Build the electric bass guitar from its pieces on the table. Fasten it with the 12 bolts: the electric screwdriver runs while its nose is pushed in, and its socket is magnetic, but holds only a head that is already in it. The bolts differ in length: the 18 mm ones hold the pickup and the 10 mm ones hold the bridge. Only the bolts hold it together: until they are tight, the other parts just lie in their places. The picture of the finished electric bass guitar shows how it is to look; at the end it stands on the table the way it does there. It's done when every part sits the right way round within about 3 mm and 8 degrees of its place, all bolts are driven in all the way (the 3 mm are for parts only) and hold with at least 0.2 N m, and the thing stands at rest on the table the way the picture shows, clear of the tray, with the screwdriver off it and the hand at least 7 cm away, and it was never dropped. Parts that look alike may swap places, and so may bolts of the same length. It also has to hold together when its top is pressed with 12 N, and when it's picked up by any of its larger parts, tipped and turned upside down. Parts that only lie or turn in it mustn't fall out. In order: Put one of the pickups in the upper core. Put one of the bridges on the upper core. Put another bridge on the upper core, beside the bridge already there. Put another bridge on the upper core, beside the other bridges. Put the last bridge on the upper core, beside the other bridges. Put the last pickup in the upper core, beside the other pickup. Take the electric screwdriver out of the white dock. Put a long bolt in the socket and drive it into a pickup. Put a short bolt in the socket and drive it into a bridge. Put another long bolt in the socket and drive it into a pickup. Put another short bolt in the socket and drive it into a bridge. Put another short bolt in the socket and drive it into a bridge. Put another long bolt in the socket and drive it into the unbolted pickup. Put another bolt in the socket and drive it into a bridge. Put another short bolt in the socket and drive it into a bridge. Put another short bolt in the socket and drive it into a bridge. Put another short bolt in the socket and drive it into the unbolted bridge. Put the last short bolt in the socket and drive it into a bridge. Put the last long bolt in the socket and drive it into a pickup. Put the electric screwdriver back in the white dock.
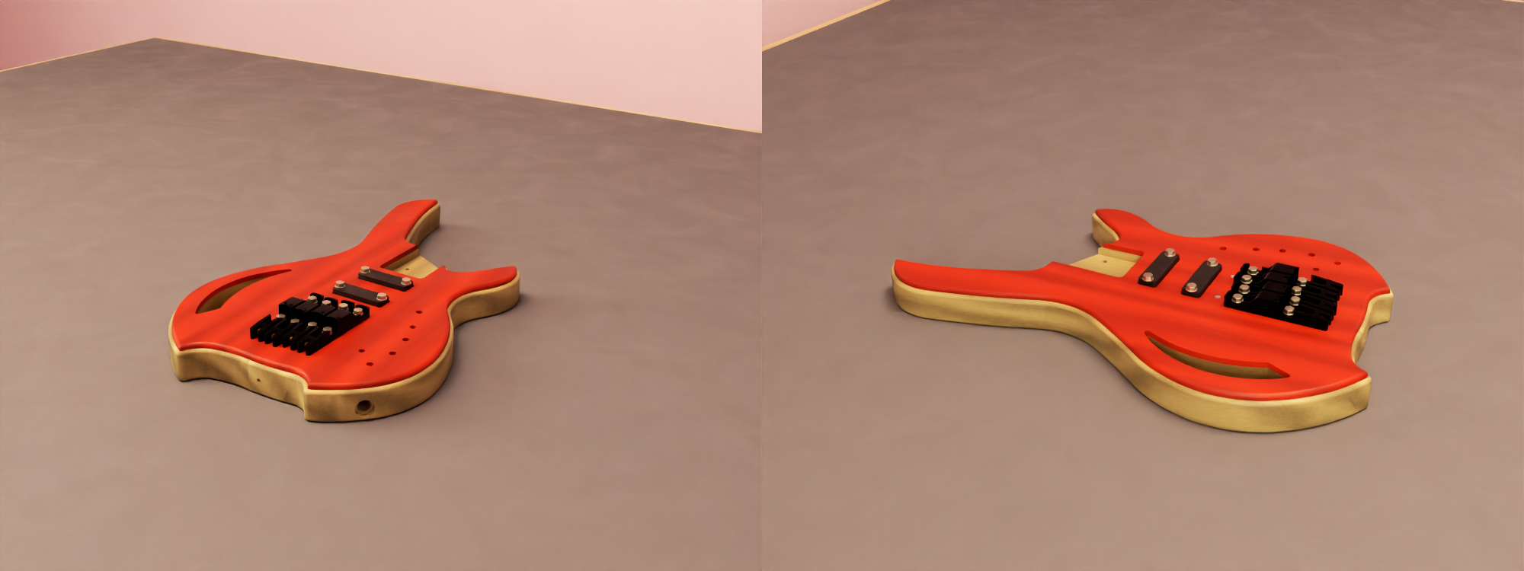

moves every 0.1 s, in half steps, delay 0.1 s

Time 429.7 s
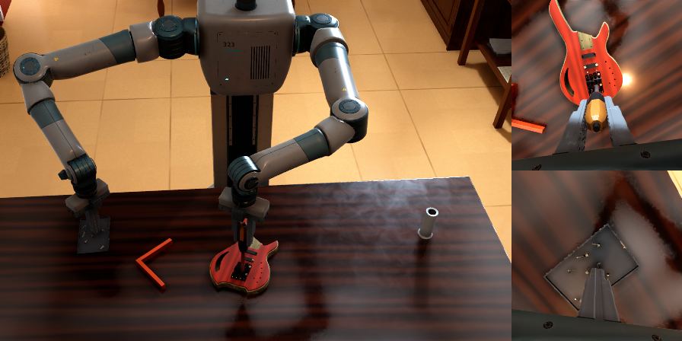C544 R380884576500600500564500577000e339776639 L499844533500600501592501461027e570768580

R501498502
hold
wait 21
L501500502
L502504500
L502506500
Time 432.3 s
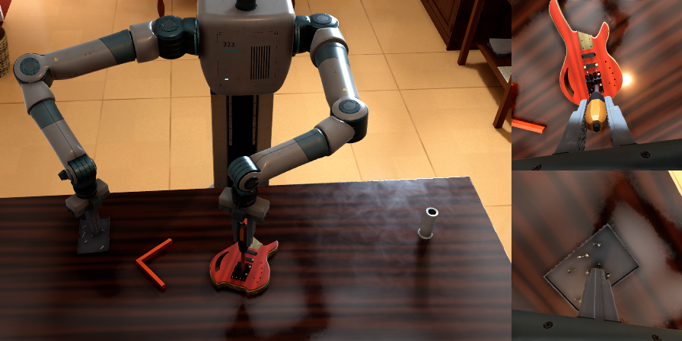C544 R380884576500600500564500577000e339777639 L499844533500600501592501461027e570769580

L501504502
L501502504
L501500504
hold
L501498502
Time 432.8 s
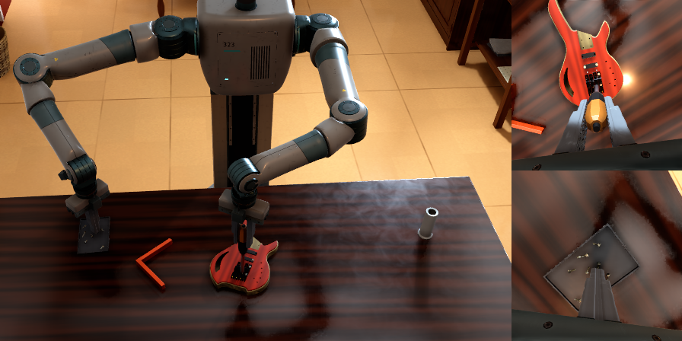C544 R380884576500600500564500577000e339777639 L499845533500600501592501461027e570769580

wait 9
L501498502
L501500502
L501502502
L502500500
L502500499
hold
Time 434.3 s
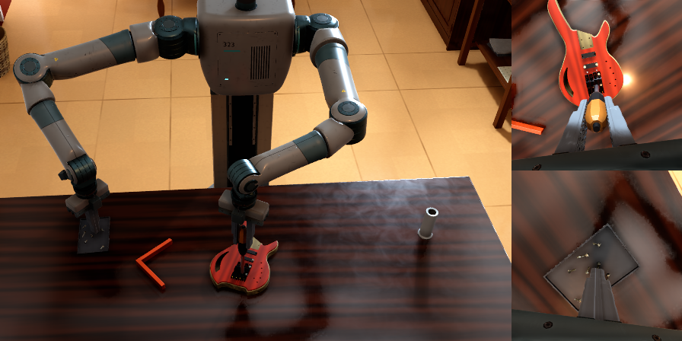C544 R380884576500600500564500577000e339777639 L499846533500600501592501461027e569770580

L502500500
L501500502
hold
hold
hold
